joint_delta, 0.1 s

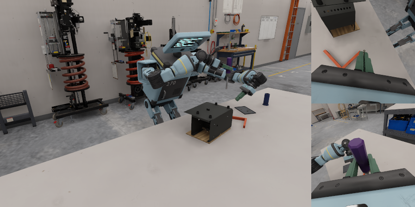R joints 121 25 -66 99 -109 49 23, 599 51 394, 53 76 -38, 82 -57 0, 29. L joints 99 33 -53 62 -71 103 -86, 577 202 146, -33 -64 -70, -89 46 0, 2. Torso joints 362. Base. Camera 1378 -1003 624, -80 50 -35, 54 84 -4

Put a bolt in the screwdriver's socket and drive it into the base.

R500501500501501499499471 L489474533477554478538502 B500500500
